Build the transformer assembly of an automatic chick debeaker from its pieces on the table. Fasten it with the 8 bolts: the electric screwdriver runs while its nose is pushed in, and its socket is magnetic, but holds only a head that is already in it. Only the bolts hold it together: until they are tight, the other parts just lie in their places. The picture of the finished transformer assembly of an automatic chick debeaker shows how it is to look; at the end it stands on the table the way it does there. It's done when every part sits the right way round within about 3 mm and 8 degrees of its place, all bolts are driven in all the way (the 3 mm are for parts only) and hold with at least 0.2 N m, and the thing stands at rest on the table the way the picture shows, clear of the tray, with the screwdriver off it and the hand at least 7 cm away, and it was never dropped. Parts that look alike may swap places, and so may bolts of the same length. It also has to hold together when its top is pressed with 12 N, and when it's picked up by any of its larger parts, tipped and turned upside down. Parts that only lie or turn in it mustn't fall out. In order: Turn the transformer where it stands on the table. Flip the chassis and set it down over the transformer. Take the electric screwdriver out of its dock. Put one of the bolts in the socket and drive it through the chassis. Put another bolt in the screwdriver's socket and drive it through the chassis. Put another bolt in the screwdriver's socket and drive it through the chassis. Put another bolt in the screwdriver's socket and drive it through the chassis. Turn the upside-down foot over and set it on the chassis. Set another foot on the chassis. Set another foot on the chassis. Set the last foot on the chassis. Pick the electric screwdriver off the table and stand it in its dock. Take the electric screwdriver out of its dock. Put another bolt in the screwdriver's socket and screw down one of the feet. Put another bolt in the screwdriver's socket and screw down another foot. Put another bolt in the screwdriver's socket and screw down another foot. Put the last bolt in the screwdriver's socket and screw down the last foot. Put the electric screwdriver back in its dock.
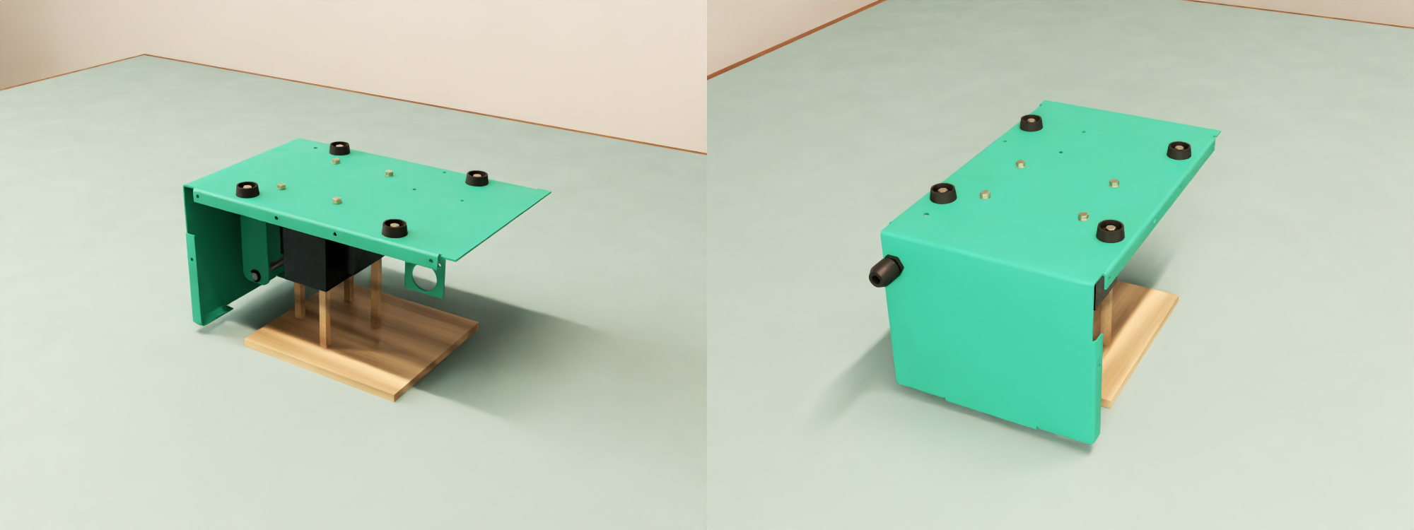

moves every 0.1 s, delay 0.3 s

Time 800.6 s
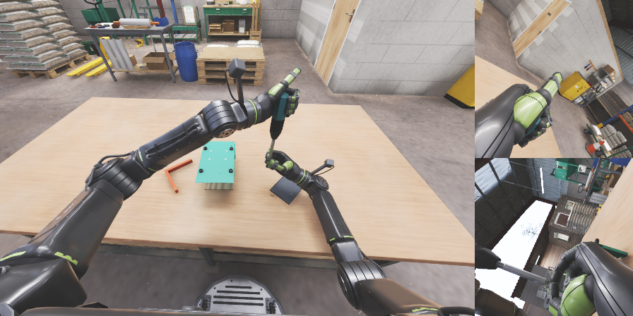C547 R526606346416455471468499595000t518539606i520552608m507544566r490542560l479541554e575625261 L544552343598506484484500401000t565404579i522464571m505465572r489466572l471452579e427583307 E502547

R500499499500500499500 L501499499
R500499499501500496500 L501499500
R500498499503500492500 L501499499
R501498499504500489500 L500499498l500501499
R501497499504500488500t500502500 L499499498
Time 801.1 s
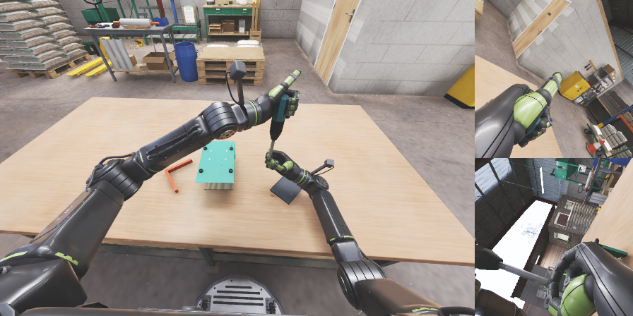C547 R526606346415455471468500595000t518539606i520552608m507544566r490542560l479541554e576624261 L544552343598506484484500401000t565404579i522464571m505465572r489466572l471452579e428583307 E502547

R500498499504500489500
R500498499503500492500 L498499498l500501498
R500498500502500495500
Rt501502499
R499498499i500498499 L499497499500500500500m500497493
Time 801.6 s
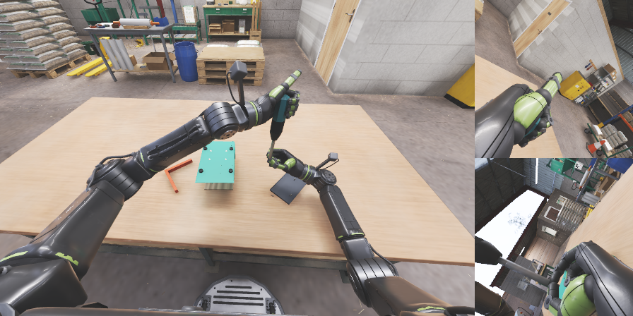C547 R527606346409473469468500595000t518539606i520551607m507544566r490542560l479541554e581622262 L545553343598507484484500401000t565404579i522464571m505465572r489466572l471452579e428583307 E502547

Rt500503498 L500496499
L500494498
L499492498
L499490498
L499489499
